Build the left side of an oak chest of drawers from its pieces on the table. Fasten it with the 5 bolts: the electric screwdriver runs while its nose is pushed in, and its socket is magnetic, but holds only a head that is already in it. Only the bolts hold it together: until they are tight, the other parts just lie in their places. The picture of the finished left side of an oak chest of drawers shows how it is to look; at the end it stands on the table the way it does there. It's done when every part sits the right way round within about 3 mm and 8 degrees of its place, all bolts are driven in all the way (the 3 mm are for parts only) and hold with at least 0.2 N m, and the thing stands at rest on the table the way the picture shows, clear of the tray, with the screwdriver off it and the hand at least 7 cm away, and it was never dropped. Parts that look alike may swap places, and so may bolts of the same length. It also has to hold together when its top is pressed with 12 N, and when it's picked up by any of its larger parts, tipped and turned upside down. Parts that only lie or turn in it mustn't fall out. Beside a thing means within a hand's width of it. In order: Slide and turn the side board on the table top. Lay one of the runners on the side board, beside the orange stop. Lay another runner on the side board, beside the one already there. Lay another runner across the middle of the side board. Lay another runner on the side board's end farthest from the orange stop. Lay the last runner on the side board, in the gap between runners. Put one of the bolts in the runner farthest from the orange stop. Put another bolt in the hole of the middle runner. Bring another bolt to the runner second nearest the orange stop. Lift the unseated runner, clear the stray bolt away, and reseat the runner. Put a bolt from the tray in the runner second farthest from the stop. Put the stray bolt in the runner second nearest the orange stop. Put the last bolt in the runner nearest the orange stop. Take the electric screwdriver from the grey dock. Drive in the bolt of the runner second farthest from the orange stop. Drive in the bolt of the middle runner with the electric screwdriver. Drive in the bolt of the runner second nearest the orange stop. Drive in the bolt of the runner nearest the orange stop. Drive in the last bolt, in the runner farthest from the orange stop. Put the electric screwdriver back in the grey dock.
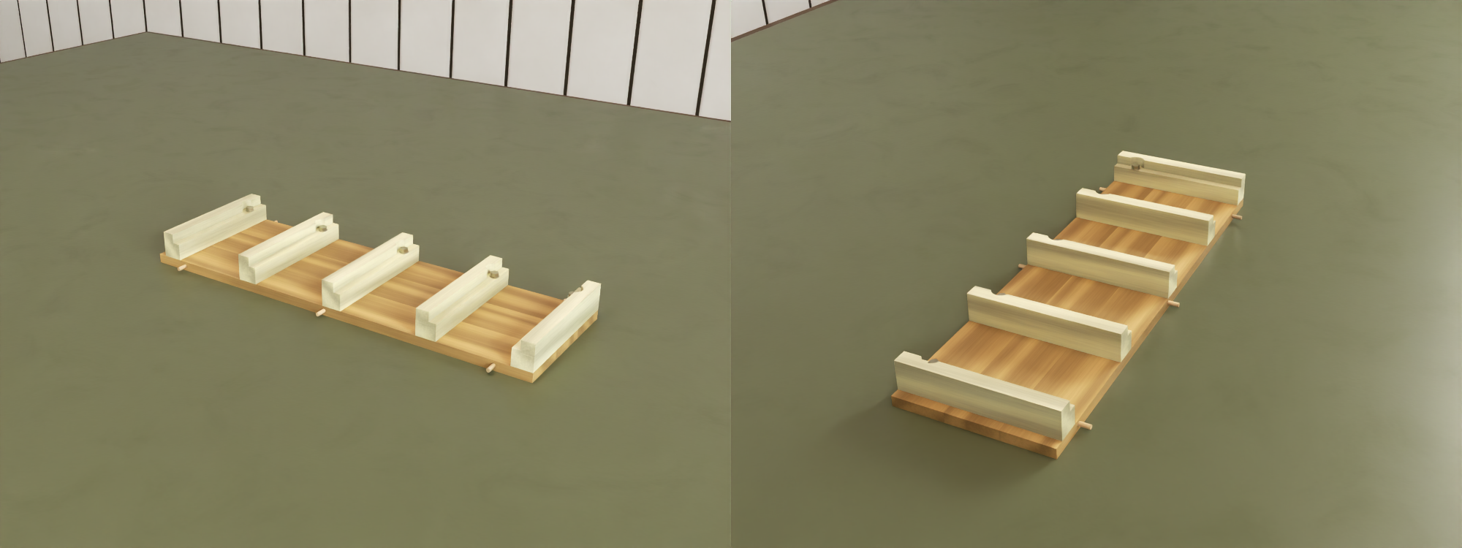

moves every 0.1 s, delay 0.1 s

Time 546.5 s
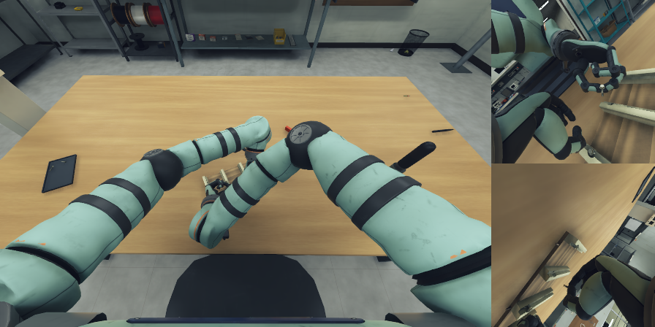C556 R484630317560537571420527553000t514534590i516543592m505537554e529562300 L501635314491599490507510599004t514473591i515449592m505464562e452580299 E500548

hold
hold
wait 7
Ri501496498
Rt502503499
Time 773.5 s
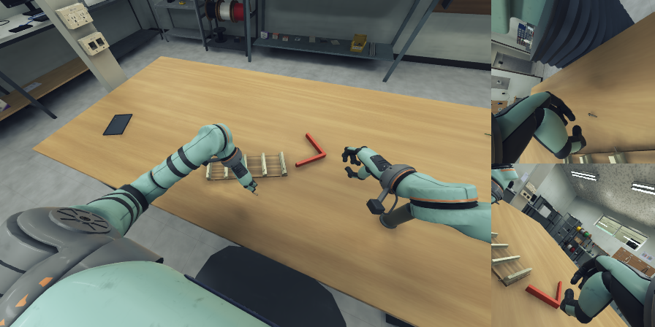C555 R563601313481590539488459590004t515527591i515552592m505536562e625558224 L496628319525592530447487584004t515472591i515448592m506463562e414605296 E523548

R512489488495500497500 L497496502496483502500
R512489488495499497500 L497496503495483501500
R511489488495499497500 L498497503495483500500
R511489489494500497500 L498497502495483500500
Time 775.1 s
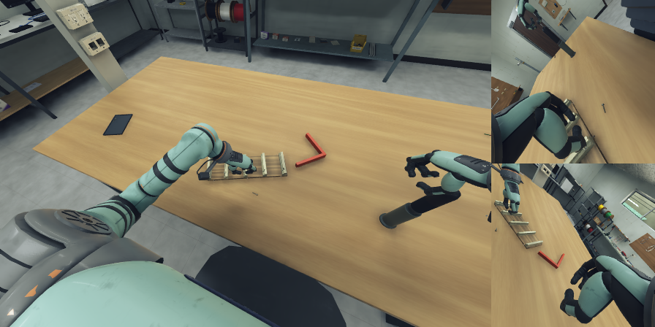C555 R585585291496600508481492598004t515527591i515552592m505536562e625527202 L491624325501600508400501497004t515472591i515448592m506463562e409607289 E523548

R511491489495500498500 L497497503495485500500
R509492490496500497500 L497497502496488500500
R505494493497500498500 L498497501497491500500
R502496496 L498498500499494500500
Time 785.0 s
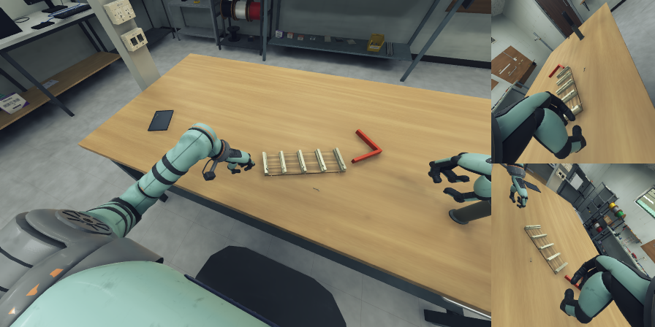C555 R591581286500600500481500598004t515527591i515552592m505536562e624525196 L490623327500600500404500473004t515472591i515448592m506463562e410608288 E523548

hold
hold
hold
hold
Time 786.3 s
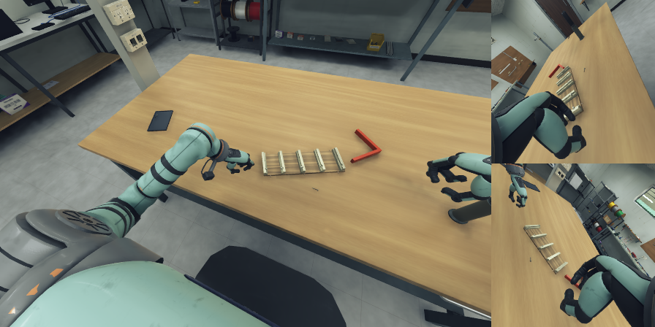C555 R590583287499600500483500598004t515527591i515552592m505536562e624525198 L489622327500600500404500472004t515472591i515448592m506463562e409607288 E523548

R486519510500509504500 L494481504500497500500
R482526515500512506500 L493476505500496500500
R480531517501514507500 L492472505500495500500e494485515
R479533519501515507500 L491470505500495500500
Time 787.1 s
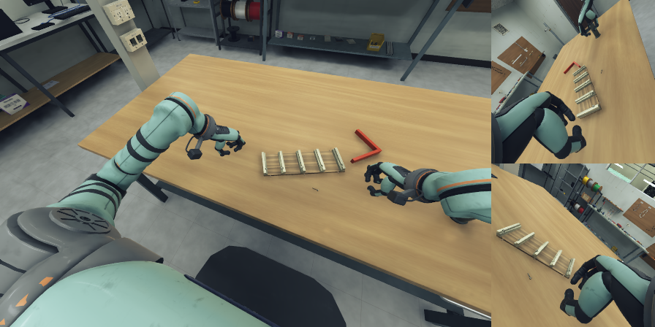C555 R573608301481598504520500598004t515527591i515552592m505536562e626541223 L483600331500600500409500459004t515472591i515448592m506463562e402594299 E523548

R476534517501515508500 L491469507500495500500
R477534516501514507500 L492471506500495499500
R479534515501513506500e483537524 L493473505500495499500e496480510
R484531512500511505500 L494478504500496500500
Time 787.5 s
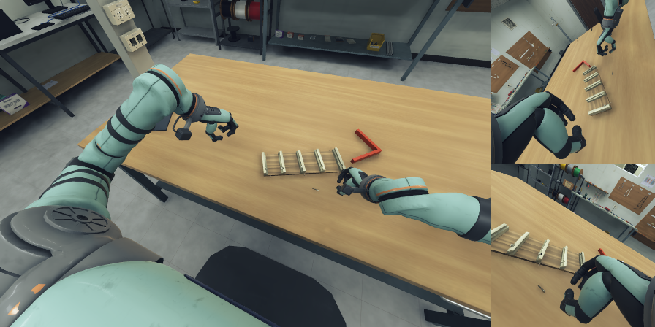C555 R563624309471595510541503591004t515527591i515552592m505536562e622559236 L479588335501600500412501452004t515472591i515448592m506463562e399583305 E523548

R489526508500508503500 L495484503500498500500
R494519504501505501500 L496491501500499500500
R497512500 L498495500
R500505498
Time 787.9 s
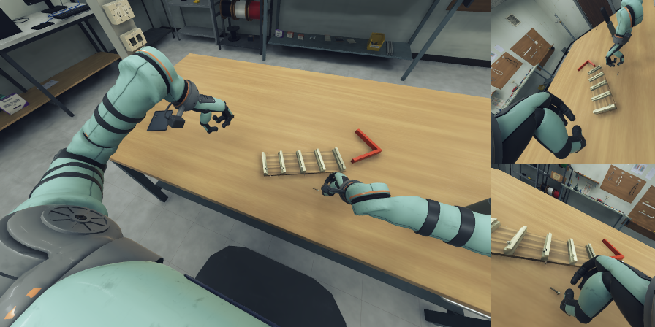C555 R558635313468594513550505586004t515527591i515552592m505536562e616570241 L477582336501600500414501449004t515472591i515448592m506463562e397577307 E523548

hold
hold
L500499499
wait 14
R499500500
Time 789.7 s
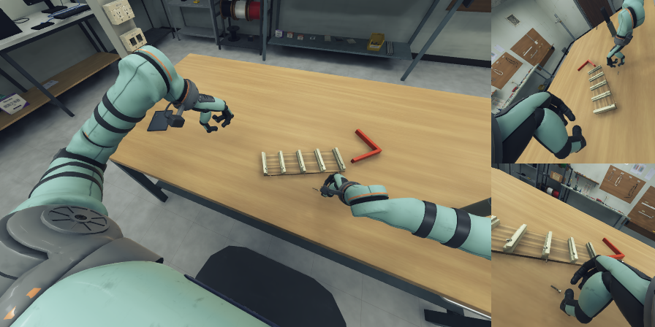C555 R558636313469594513550504586004t515527591i515552592m505536562e616572241 L477582336501600500414501449004t515472591i515448592m506463562e397577307 E523548

R497502501
R495506504
R493510506500501501500
R493512505
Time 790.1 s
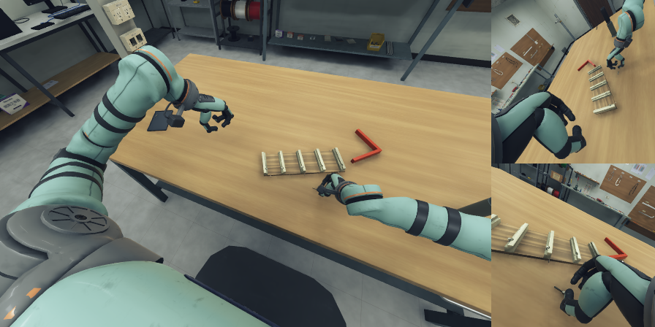C555 R557638315469594513551505586004t515527591i515552592m505536562e614573243 L477582336500600500414501449004t515472591i515448592m506463562e397577307 E523548

R494511503
R497508501
R499506500
R500504499e498500502
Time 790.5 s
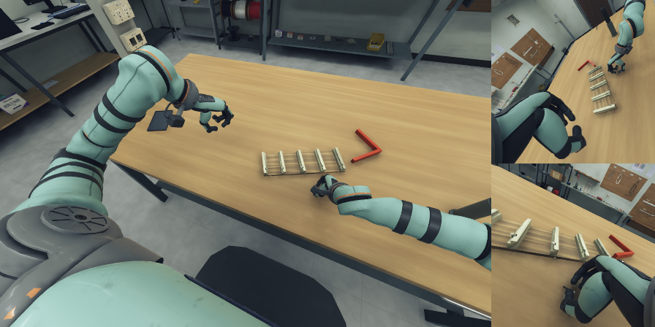C555 R555643316468594513551505586004t515527591i515552592m505536562e611578244 L477582336501600500414501449004t515472591i515448592m506463562e397577307 E523548

R501502499
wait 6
R500499499
R500500499
hold
R500500499i499500500
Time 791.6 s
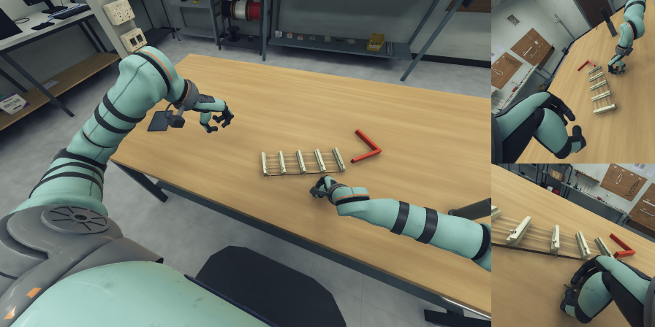C555 R555645316468594514551505586004t515527591i516552592m505536562e611578245 L477582336501600500414501449004t515472591i515448592m506463562e397577307 E523548

hold
Rt500505500i500497500
R500500498i501495500
hold
Rt500503500i500496501
R500500499t500503500i500496500
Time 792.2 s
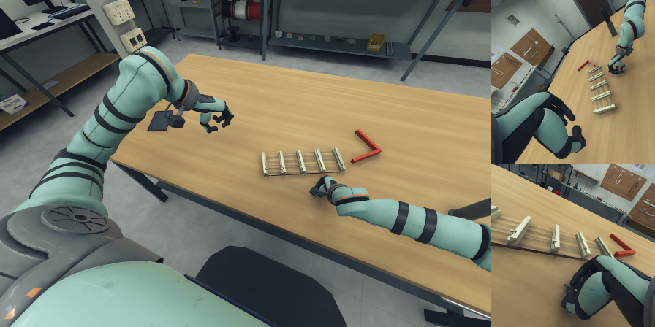C555 R555645316468594514551505586000t515531590i516547591m505536562e611578245 L477582336501600500414501449004t515472591i515448592m506463562e397577307 E523548

Ri500496500
Rt500503500
Rt500500499i500499499
R500501499t500502498i501497498m500500498
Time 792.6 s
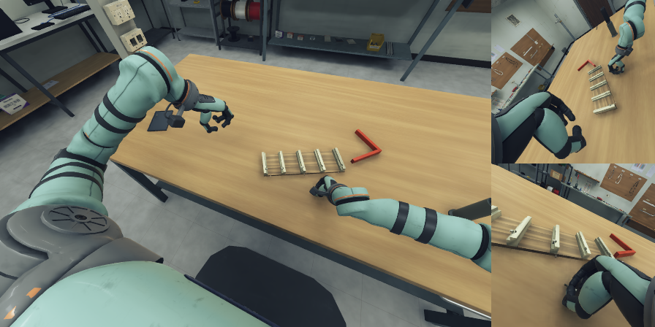C555 R555645316468594514551505586000t515533591i516544592m505536562e611578245 L477582336501600500414501449004t515472591i515448592m506463562e397577307 E523548

Rm500500497
Rt500503499
Rm500500497
Rm500500497
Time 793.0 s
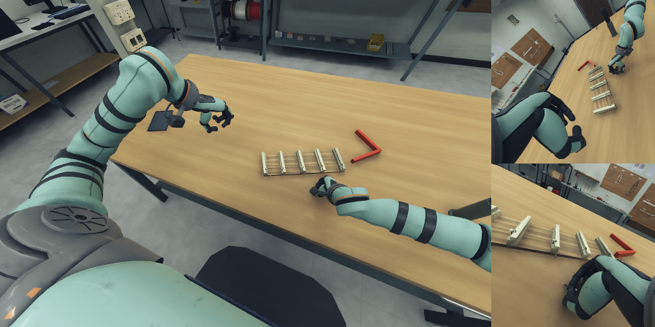C555 R555645316468594514551505586000t515533590i516544591m505536560e611578245 L477582336501600500414501449004t515472591i515448592m506463562e397577307 E523548

Re486554465
Rm500500497
Rt500503498
R501500499m500500497
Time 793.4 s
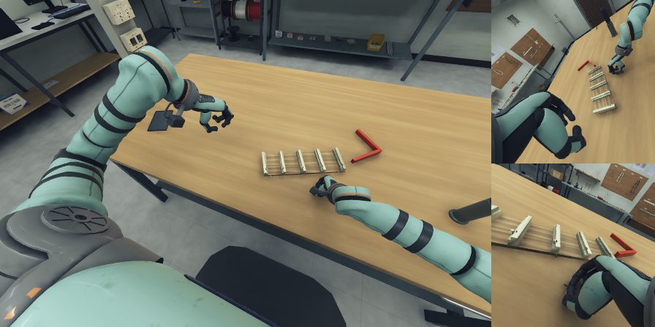C555 R555645316468594513551505586000t515533590i516544591m506537556e607591236 L477582336501600500414501449004t515472591i515448592m506463562e397577308 E523548

R501498499m500501498
R502495498
R502491497
R503488496
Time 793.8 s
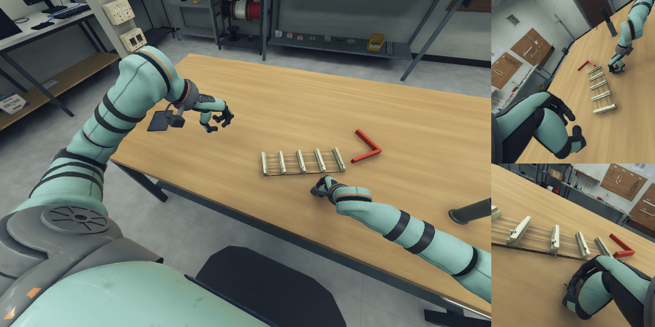C555 R555644316468594513551505586000t515533590i516544591m506537554e608591235 L477582336501600500414501449004t515472591i515448592m506463562e397577307 E523548

R506486495
R507485495
R507486495
R505489496
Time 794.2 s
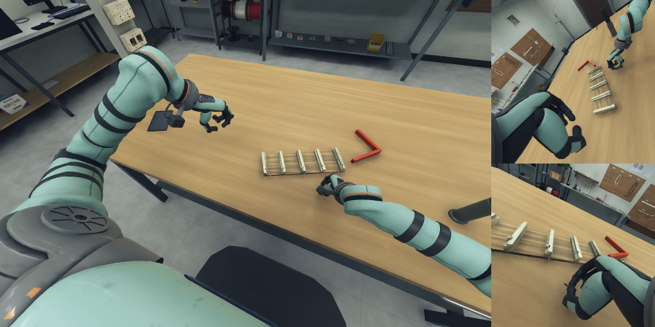C555 R557638314468594514551505586000t515533590i516544591m506538554e610588234 L477582336501600500414501449004t515472591i515448592m506463562e397577307 E523548

R503493497t501503499
hold
hold
hold
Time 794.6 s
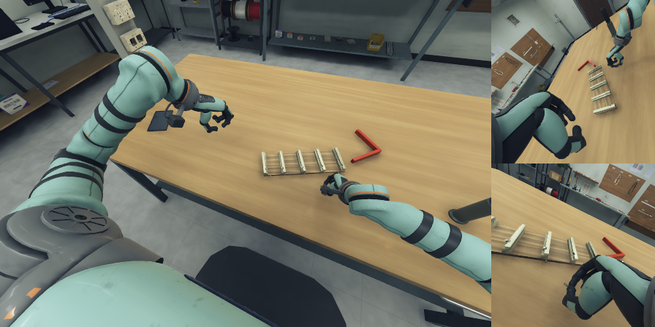C555 R559636313468594514551505586000t515533590i516544591m506538554e612587233 L477582336501600500414501449004t515472591i515448592m506463562e397577307 E523548

hold
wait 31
Rt501504498
hold
hold
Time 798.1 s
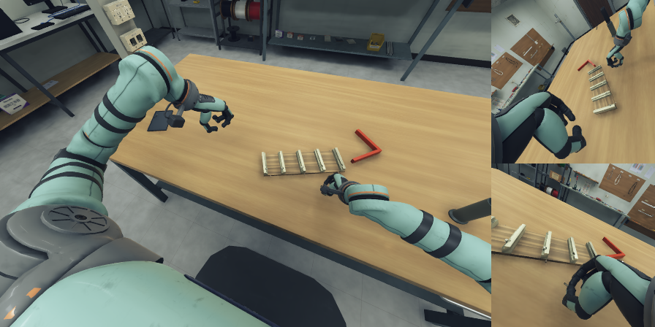C555 R559636313468594514551505586000t515534590i516544591m506538554e612587233 L477582336501600500414501449004t515472591i515448592m506463562e397577307 E523548

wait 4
R501498499
R501496499
R500493499t501503499
R499491499
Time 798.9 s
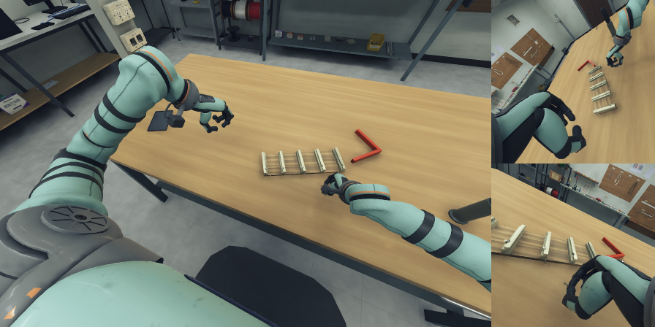C555 R559636313468594514551505586000t515534590i516544591m506538554e612586233 L477582336501600500414501449004t515472591i515448592m506463562e397577307 E523548

R499489499
R499488499
R499489499 L500499499
R500490499
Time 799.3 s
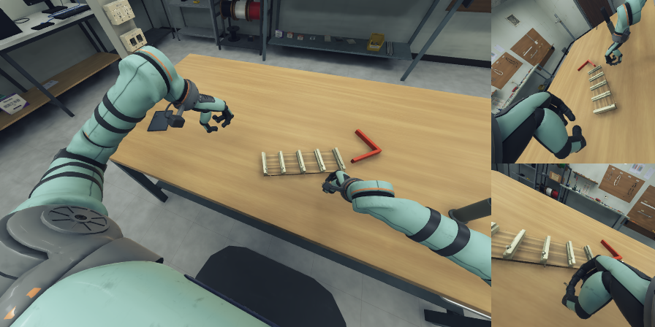C555 R558631313468594514551505586000t516534590i516544591m506538554e613585234 L477582336501600500414501449004t515472591i515448592m506463562e397577307 E523548

R500492499 L500499498
R500495499m500500501
hold
hold
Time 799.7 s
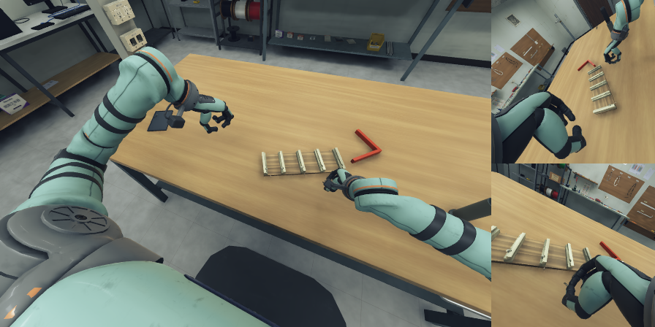C555 R558629313468594514551505586000t516534590i516544591m505538554e613584234 L477582336501600500414501449004t515472591i515448592m506463562e397577307 E523548

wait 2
B501500497
B503501487
B507502472
B510502457
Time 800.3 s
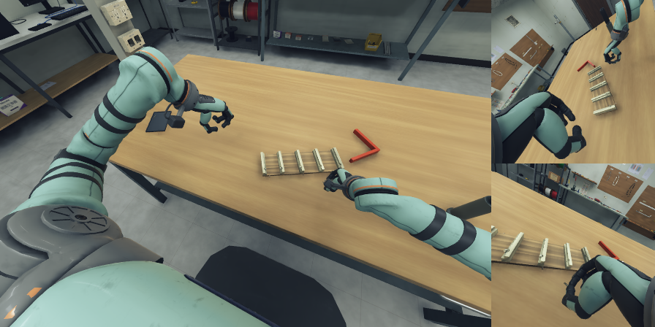C555 R559629314468594514551505586000t516534590i516544591m505538555e614584234 L477582336501600500414501449004t515472591i515448592m506463562e397577308 E523548

R501500501 B513502445
B515502437
B516502433
L500498498 B517502432
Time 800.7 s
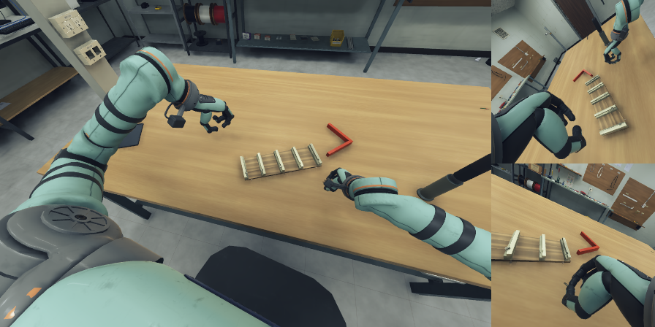C555 R559629314468594513551505586000t516534590i516544591m505538555e614584232 L477582336501600500414501449004t515472591i515448592m506463562e400577310 E523548

B516503436
B513502444
B510502455
Rt501503498 B508501469
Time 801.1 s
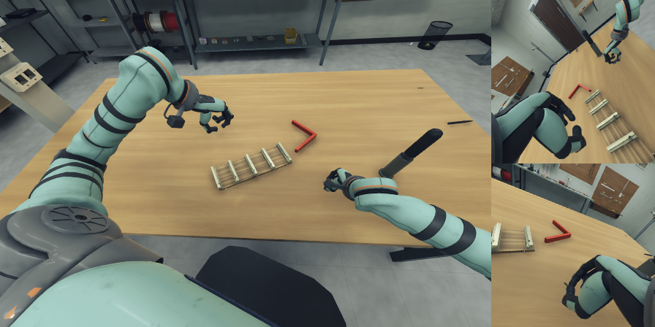C555 R558629313468594513551505586000t516534590i516544591m505538555e613584233 L477582336500600500414500449004t515472591i515448592m506463562e397577306 E523548

B504500485
hold
hold
Rt500503498
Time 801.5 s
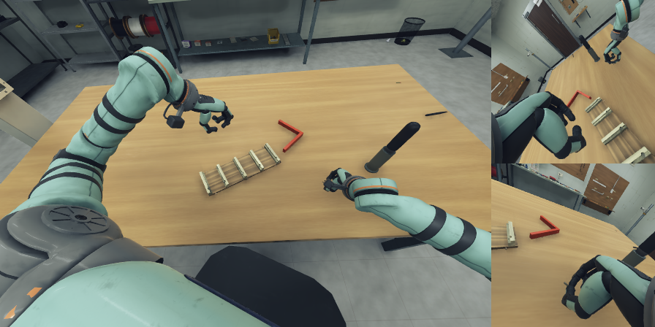C555 R558629313468594514551505586000t516534590i516544591m505538555e613584234 L477582336500600500414500449004t515472591i515448592m506463562e397577307 E523548

hold
hold
hold
hold
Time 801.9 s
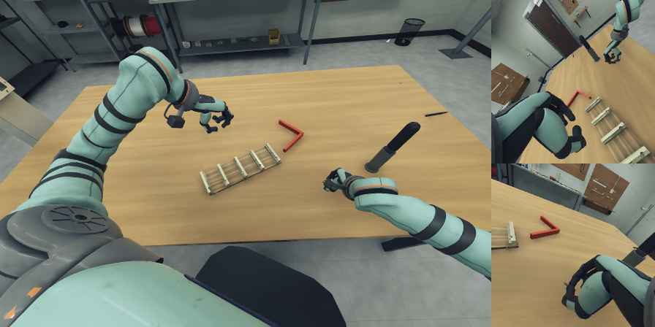C555 R558629313468594514551505586000t516534590i516544591m505538555e613584234 L477582336501600500414501449004t515472591i515448592m506463562e397577307 E523548

hold
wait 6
R499498499i500498499
R497498499500499500500
R494497500500498500500 L500498498
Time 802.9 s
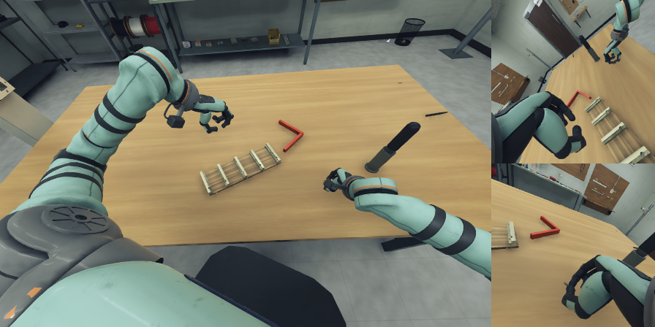C555 R558629313468594514551505586000t516534590i516544591m505538555e613584234 L477582336501600500414501449004t515472591i515448592m506463562e397577307 E523548

R489495501500497500500 L499497498
R483494501500495500500
R477492502500493500500 L498497499
R472491503500492500500 L498496499
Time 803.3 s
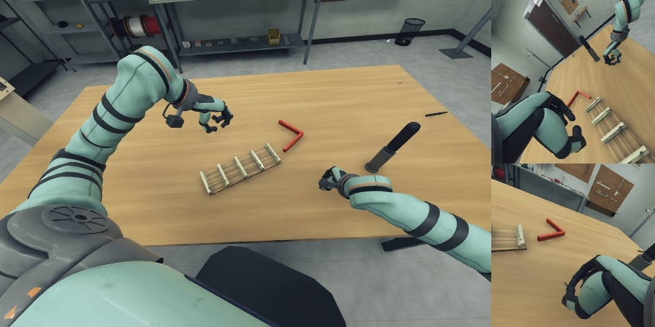C555 R553628314467594512547505588000t516534590i516544591m505538555e612584237 L477582336500600500414501449004t515472591i515448592m506463562e397577307 E523548

R468491504500491500500 L498496498500499500500
R465491503500491500500 L498496498
R465489502501490500500e485498522 L499496498
R465489502501490501500 L500497498500501500500
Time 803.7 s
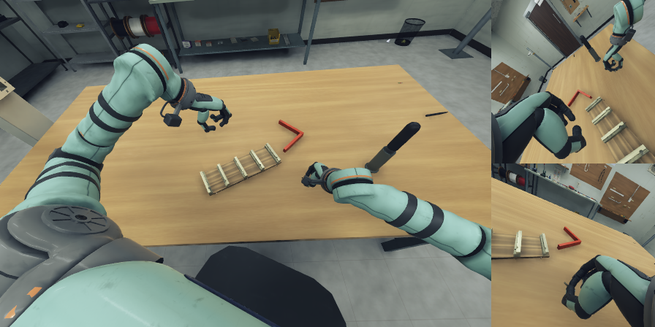C555 R537624316466594507533505594000t516534590i516544591m505538555e604585248 L476581336501600500414501448004t515472591i515448592m506463562e396575307 E523548

R465490502500490501500 L501498499501502500500
R465492503500490500500 L502499500501503499500
R464493503500490500500 L504500499501504499500
R464495502500490500500 L505502499501505499500
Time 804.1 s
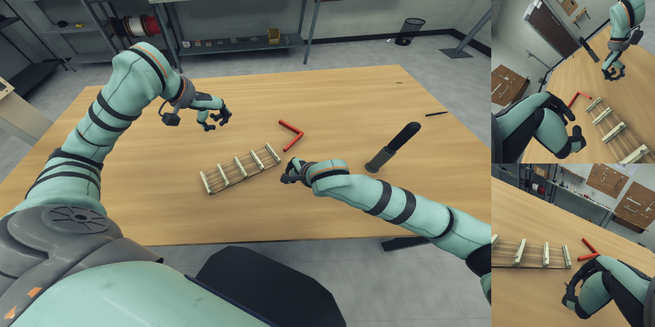C555 R521621318466594501518505598000t516534590i516544591m505538555e595584258 L476581336501600501412502452004t515472591i515448592m506463562e397577307 E523548

R465497502500490500500 L506503500501506499500
R466498502501489500500 L507503501502507499500
R469498503502489499500 L508504500502508499500
R474498503503489498500e482493513 L508506500502509499500
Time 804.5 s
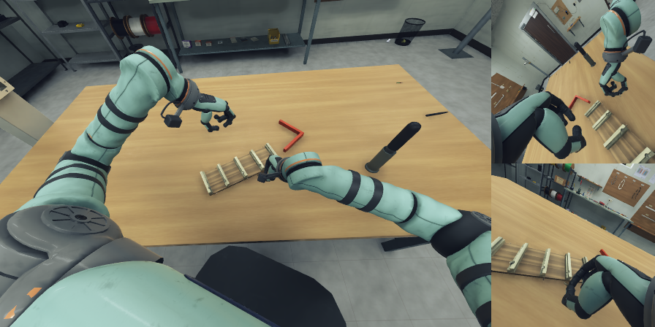C555 R507620320466594496503505600000t516534590i516544591m505538555e588584263 L479582337503600503409504459004t515472591i515448592m506463562e399580307 E523548

R480499503504489496500 L509508501503510499500
R486499504506489494500 L510510501503511499500e515519499
R492500504508489492500 L511511501503512499500
R497501504509489491500 L513512502503513498500
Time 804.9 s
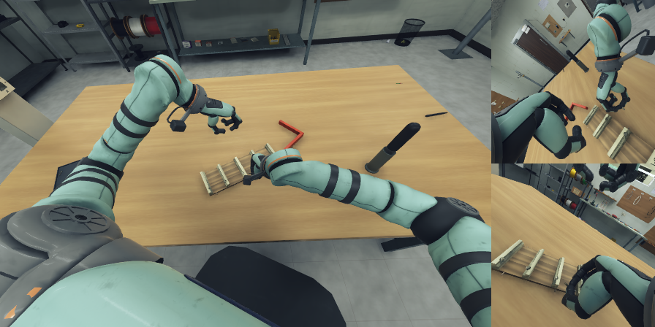C555 R498621322474596497486500599000t516534590i516544591m505538555e581581269 L483587338505600506404506474004t515472591i515448592m506463562e404586307 E523548

R500502504509488490500t500503498 L514512501503514498500
R501501504509488490500 L513513500503514498500
R501501504510489490500 L512513501503514498500e518516498
R501501505510489489500 L513512502503514498500
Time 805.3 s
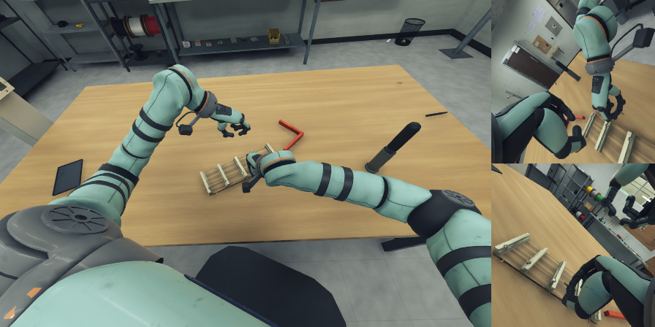C555 R498622325490599508466489593000t516534590i516544591m505538555e579578271 L489594339510599508401510498004t515472591i515448592m506463562e413595305 E523548

R502502505510488489500 L513512502504514498500
R502502504510488490500 L512513502504514498500
R503501504509488490500 L513514502503514499500
R503501504509488489500 L513513502503514499500
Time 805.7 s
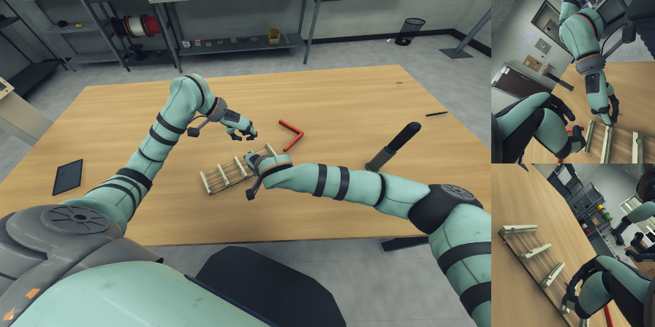C555 R499623328504597523447483583000t516534590i516544591m505538555e579575272 L495600340515598510403513521004t515472591i515448592m506463562e419599305 E523548

R502502503510489489500 L512513501503514498500
R501502503510489490500 L512513501504514498500e518507499
R501502504510488490500 L512513502504514498500
R502502504509488489500 L513512502503514498500
